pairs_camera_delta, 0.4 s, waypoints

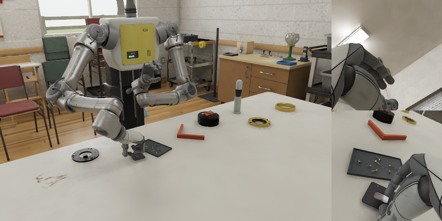R -134 181 1132, -4 82 57, 88 -24 40, 6, tips 17 34 122, 18 67 124, 7 47 80, -11 43 71. L -36 -161 1189, 56 27 -78, 2 94 35, 26, tips 15 -30 134, 26 -71 136, 7 -72 135, -11 -43 71. Base. Camera 583, -2 -94 -35

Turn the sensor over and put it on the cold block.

R: position x=+0 y=+14 z=+9 rotation rx=+0.1 ry=+0.2 rz=+0.1 grip=+1 thumb thumb_x=+0 thumb_y=+0 thumb_z=+0 index index_x=+0 index_y=-1 index_z=-1 middle middle_x=+0 middle_y=+0 middle_z=+0 | L: position x=+0 y=+1 z=-1 rotation rx=-0.1 ry=+0.0 rz=+0.0 grip=+1 thumb thumb_x=+0 thumb_y=+0 thumb_z=+0 index index_x=+0 index_y=+0 index_z=-1 middle middle_x=+0 middle_y=+0 middle_z=+0 ring ring_x=+0 ring_y=+0 ring_z=+0 | base forward=+0 left=+0 turn_left=+0.0
